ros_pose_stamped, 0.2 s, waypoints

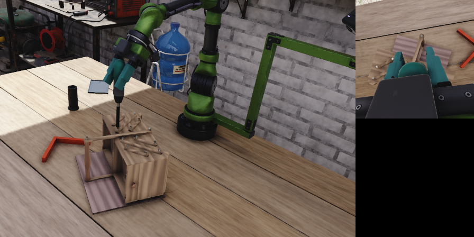R 445 -21 328, 62 1 -79, 1 -100 0, 37. Camera 1016 626 708, -71 -51 -49, -63 77 12
pose: {position: {x: 0.4455, y: -0.0208, z: 0.3276}, orientation: {x: -0.945, y: -0.006, z: -0.327, w: 0.003}}
gripper: {position: 0.0371}

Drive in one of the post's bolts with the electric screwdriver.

pose: {position: {x: 0.4463, y: -0.0204, z: 0.3270}, orientation: {x: -0.945, y: -0.006, z: -0.327, w: 0.003}}
gripper: {position: 0.0272}
